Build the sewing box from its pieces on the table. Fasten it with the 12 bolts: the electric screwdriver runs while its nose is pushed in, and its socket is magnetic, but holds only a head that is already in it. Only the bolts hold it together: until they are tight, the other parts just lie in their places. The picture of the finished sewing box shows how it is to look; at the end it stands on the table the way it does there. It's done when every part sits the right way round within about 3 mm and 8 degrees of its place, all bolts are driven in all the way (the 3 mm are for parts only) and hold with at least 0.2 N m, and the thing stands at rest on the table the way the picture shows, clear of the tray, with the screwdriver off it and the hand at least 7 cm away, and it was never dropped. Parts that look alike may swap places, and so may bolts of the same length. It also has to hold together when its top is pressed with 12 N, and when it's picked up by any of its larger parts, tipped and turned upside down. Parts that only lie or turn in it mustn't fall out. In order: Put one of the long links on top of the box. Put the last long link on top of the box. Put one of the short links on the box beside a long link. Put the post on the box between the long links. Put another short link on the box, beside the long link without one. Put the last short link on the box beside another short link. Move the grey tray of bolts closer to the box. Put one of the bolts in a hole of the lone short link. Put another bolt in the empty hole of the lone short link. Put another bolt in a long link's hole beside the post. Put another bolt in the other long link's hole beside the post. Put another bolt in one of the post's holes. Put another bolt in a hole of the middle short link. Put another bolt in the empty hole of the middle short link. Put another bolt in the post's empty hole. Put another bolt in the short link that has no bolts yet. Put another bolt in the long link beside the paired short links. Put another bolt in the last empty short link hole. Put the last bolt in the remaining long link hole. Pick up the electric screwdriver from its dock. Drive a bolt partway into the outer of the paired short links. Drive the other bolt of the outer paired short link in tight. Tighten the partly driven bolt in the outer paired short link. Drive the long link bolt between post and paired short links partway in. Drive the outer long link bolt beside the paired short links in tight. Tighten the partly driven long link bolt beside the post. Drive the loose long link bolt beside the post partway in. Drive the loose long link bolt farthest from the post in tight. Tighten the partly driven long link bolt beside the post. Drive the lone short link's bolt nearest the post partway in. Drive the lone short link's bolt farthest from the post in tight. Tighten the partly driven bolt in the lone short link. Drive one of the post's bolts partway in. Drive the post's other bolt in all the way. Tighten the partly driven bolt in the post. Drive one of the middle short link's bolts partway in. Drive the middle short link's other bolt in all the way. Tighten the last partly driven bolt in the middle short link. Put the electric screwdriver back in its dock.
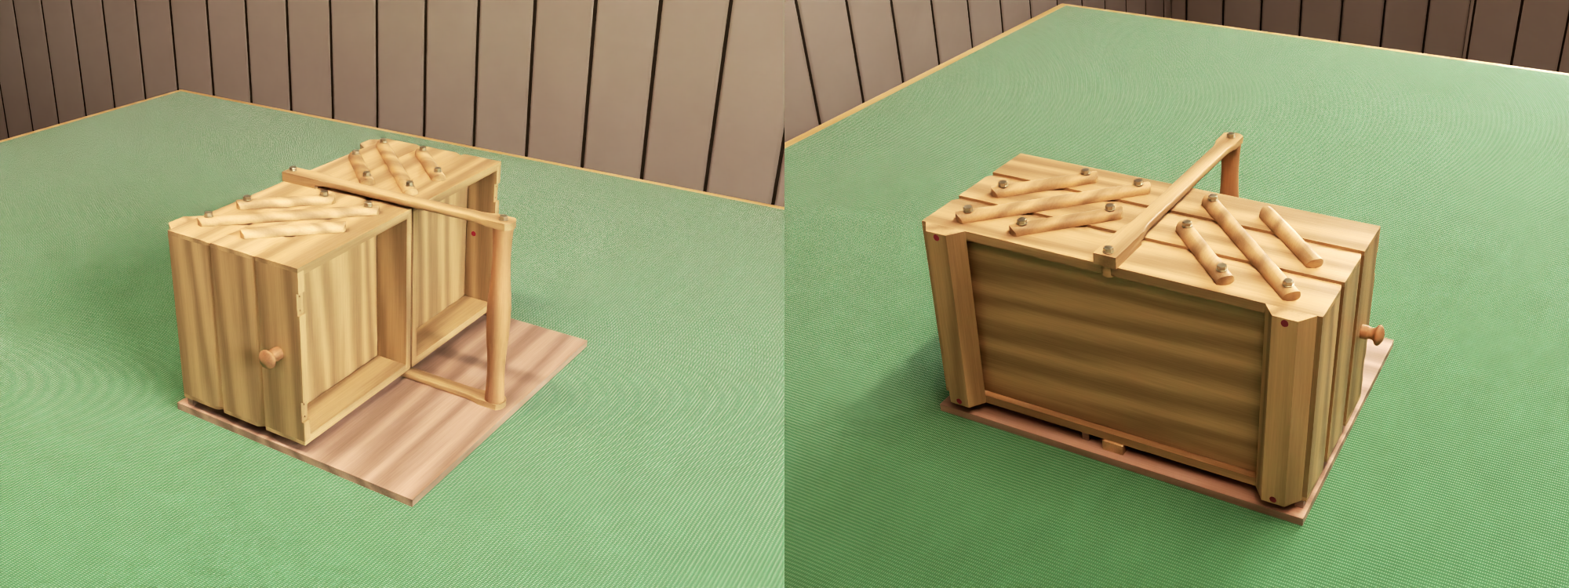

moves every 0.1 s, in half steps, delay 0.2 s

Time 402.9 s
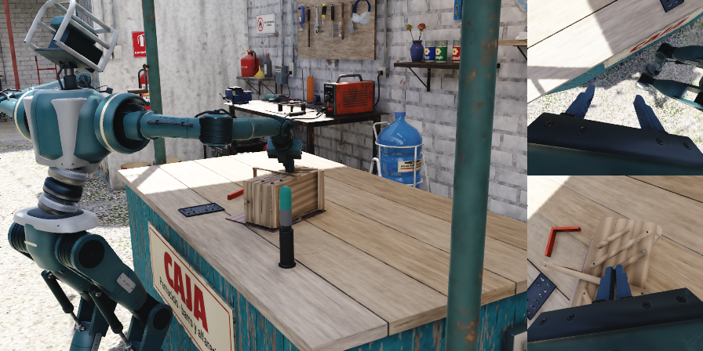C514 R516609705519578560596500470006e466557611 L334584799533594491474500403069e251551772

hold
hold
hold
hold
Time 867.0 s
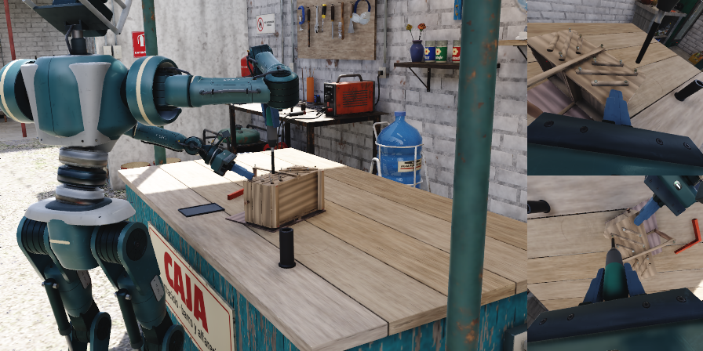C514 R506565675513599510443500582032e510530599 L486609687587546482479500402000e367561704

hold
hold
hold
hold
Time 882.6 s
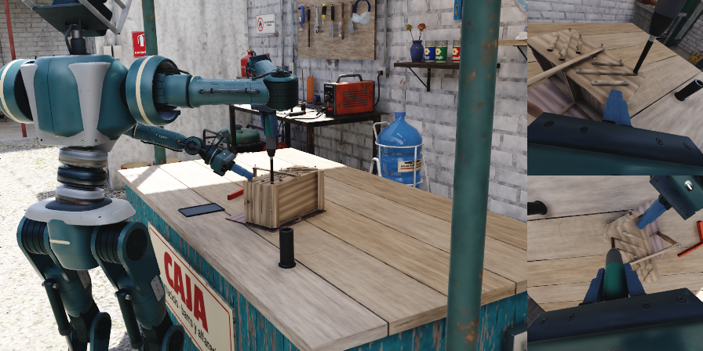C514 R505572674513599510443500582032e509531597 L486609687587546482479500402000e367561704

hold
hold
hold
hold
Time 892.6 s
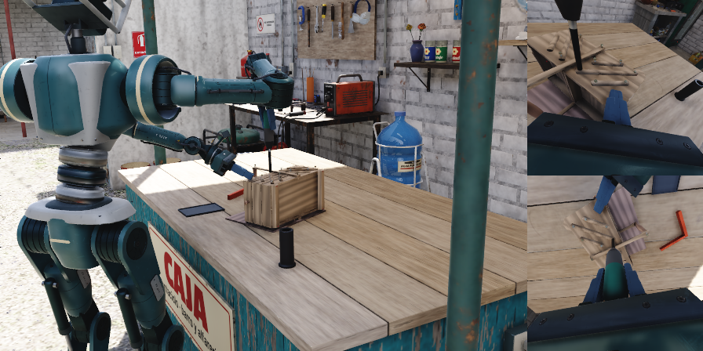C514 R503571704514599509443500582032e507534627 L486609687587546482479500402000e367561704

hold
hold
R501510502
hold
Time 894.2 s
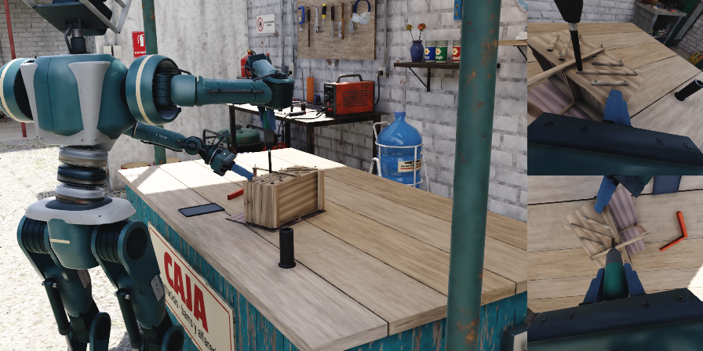C514 R503572704514599510443500582032e507534627 L486609687587546482479500402000e367561704

hold
hold
hold
R500512503
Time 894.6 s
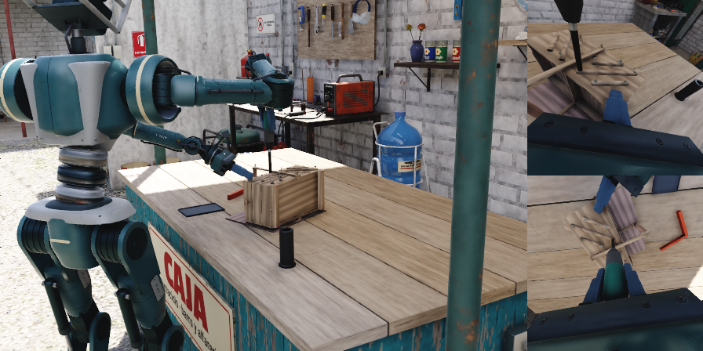C514 R503572704514599510443500582032e507534627 L486609687587546482479500402000e367561704

hold
hold
hold
hold
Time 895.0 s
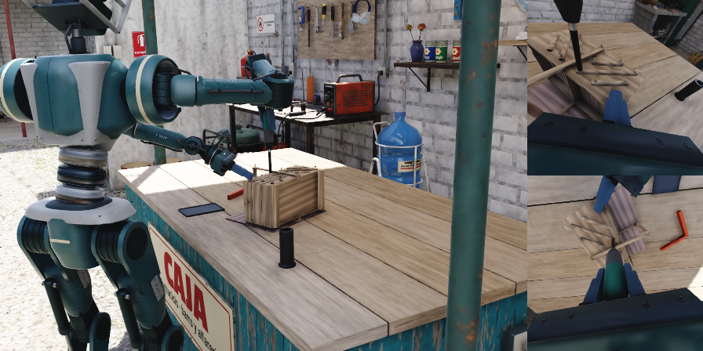C514 R503572704514599509443500582032e507534627 L486609687587546482479500402000e367561704

hold
hold
hold
hold
hold
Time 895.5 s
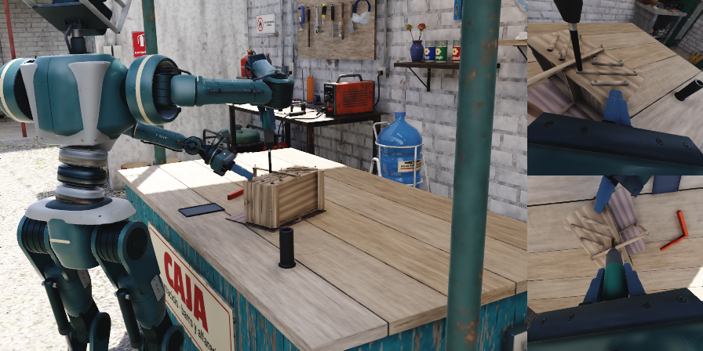C514 R503572704514599509443500582032e507534627 L486609687587546482479500402000e367561704

hold
hold
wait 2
R500512500
hold
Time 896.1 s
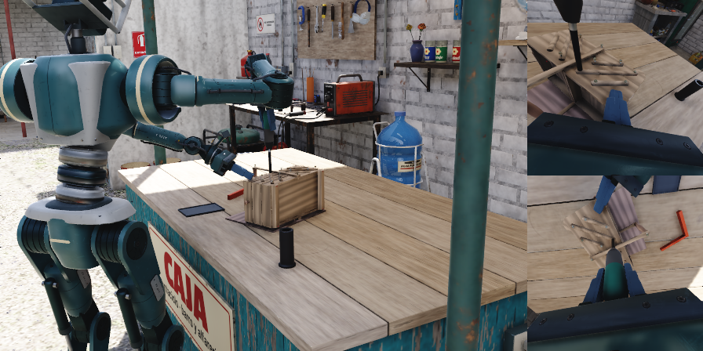C514 R503572704514599509443500582032e507534627 L486609687587546482479500402000e367561704

hold
hold
R501512502
hold
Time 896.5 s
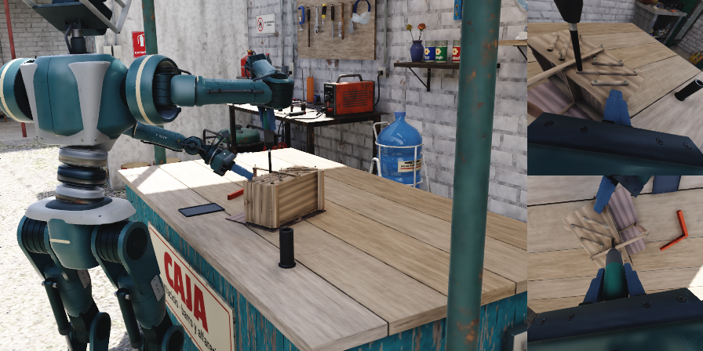C514 R503572704514599510443500582032e507534627 L486609687587546482479500402000e367561704

hold
hold
hold
hold
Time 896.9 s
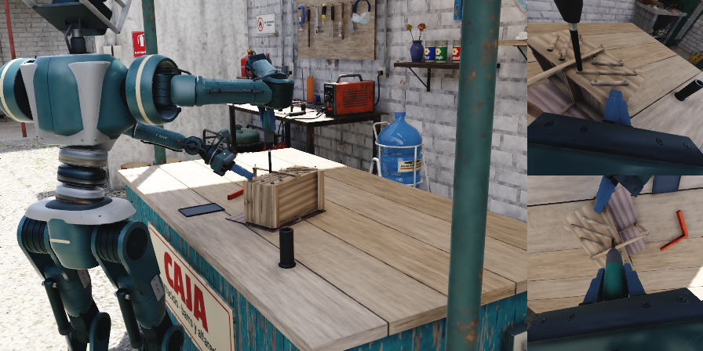C514 R503572704514599509443500582032e507534627 L486609687587546482479500402000e367561704

hold
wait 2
R500508500
R501500502
R501496502
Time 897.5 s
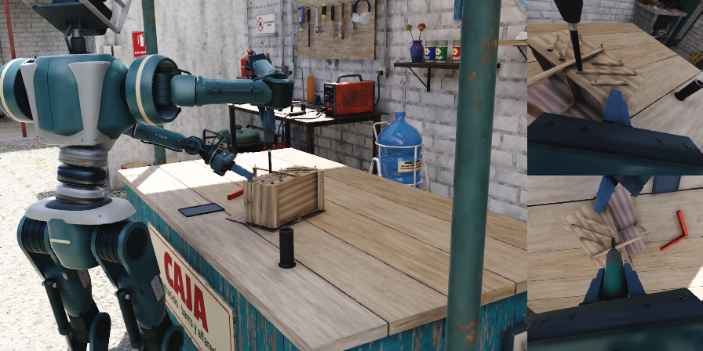C514 R503572704514599509443500582032e507534627 L486609687587546482479500402000e367561704

hold
R500506500
R500510500
R500514500
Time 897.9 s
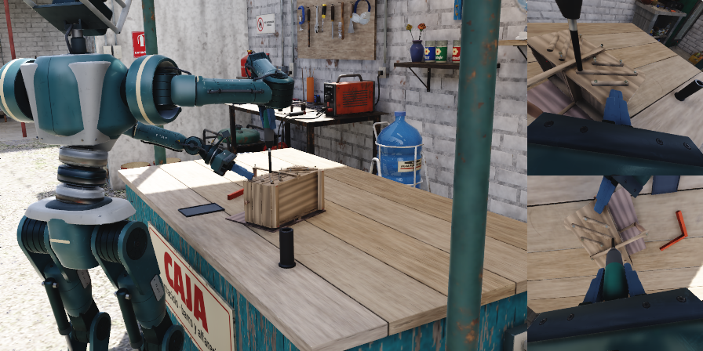C514 R503571704514599509443500582032e507534627 L486609687587546482479500402000e367561704

R501516502
R501516502
hold
hold
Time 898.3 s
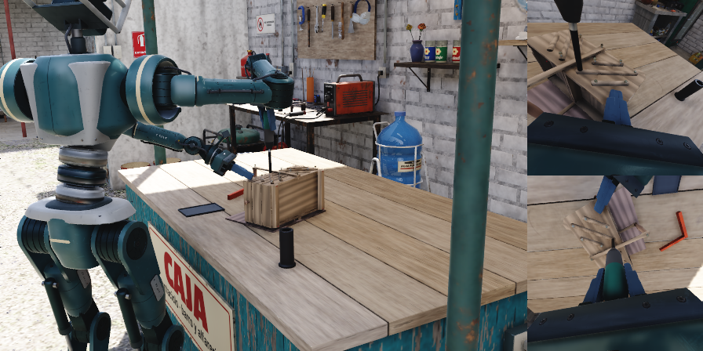C514 R503572704513599510443500582032e507534627 L486609687587546482479500402000e367561704

hold
R501508502
R501500502
R501496502
R501498502
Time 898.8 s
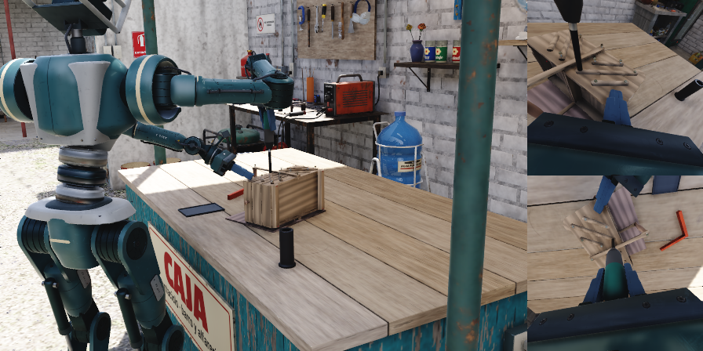C514 R503572704514599509443500582032e507534627 L486609687587546482479500402000e367561704

R500504500
R500510500
R500514500
R501516502
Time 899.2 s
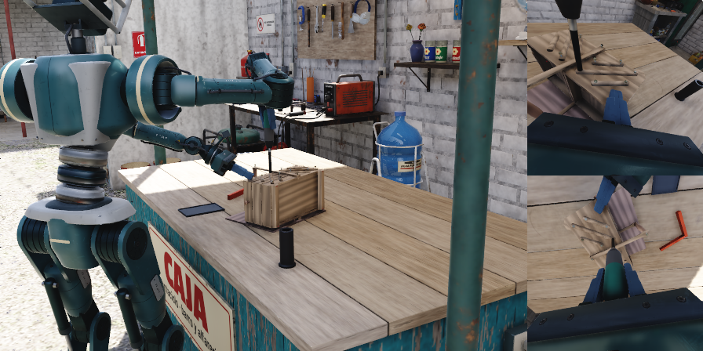C514 R503571704513599509443500582032e507534627 L486609687587546482479500402000e367561704

R501514502
hold
hold
hold
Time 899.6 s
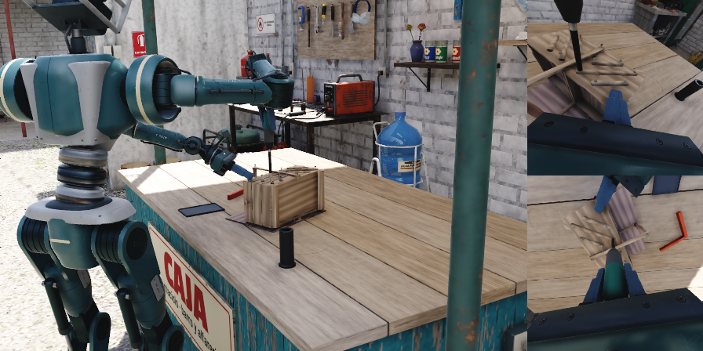C514 R503572704513599509443500582032e507534627 L486609687587546482479500402000e367561704

hold
hold
hold
hold
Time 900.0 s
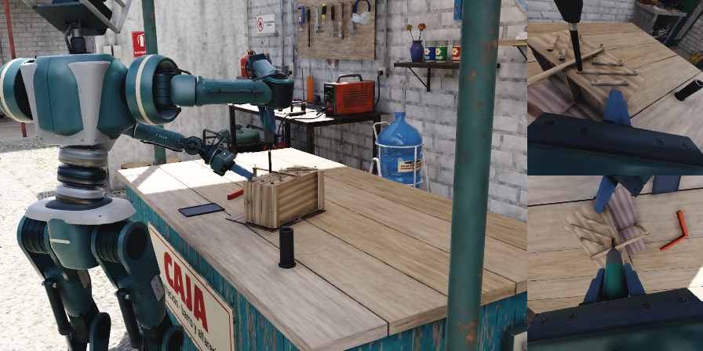C514 R503572704514599509443500582032e507534627 L486609687587546482479500402000e367561704

hold
hold
hold
hold
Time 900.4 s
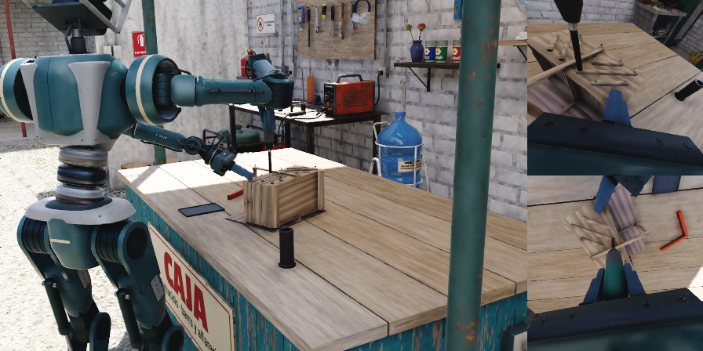C514 R503572704514599509443500582032e507534627 L486609687587546482479500402000e367561704

hold
hold
R501506502
R501480502
R502456499
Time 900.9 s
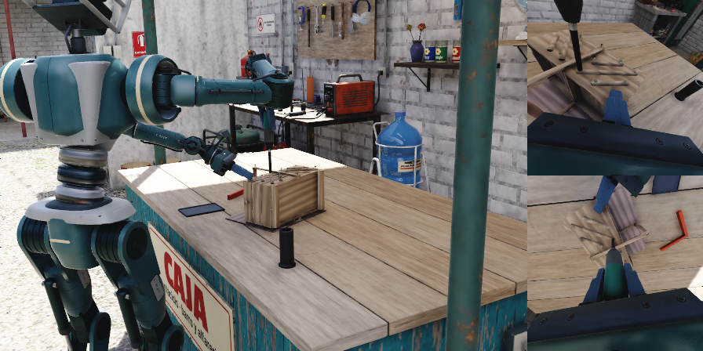C514 R503572704514599509443500582032e507534627 L486609687587546482479500402000e367561704

R500454494
R500468484
R501488462
R506500439
